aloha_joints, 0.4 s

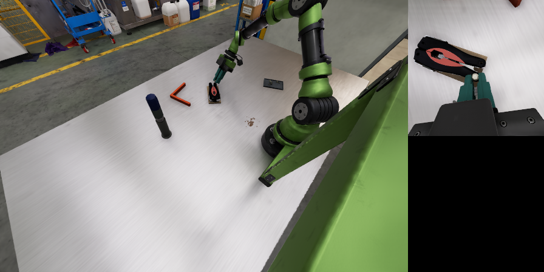R joints 36 47 18 87 4 67 -134, 469 -87 43, 10 52 -85, 98 -19 0, 11. Camera 29 451 532, 38 -38 -84, -70 -71 0
[0.636, 0.815, 0.312, 1.512, 0.067, 1.172, -2.339, 0.11]

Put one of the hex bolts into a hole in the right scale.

[0.636, 0.827, 0.311, 1.507, 0.068, 1.164, -2.340, 0.00]
